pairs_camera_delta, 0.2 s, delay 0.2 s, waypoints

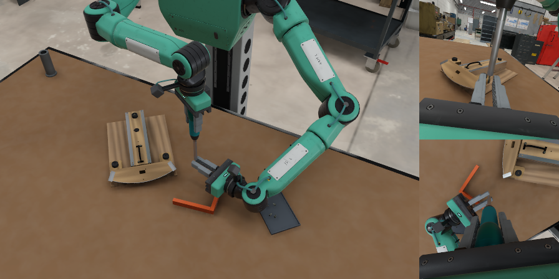R -44 -45 1084, 0 69 73, -53 -62 58, 34. L -37 71 1203, -79 -45 42, 62 -57 54, 12. Base. Camera 1034, 0 -69 -73

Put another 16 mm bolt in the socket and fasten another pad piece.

R: position x=-10 y=-19 z=-18 rotation rx=+0.1 ry=+0.0 rz=+0.0 grip=-33 | L: position x=+10 y=+7 z=-7 rotation rx=-0.1 ry=+0.4 rz=-0.3 | base forward=+0 left=-1 turn_left=+0.0
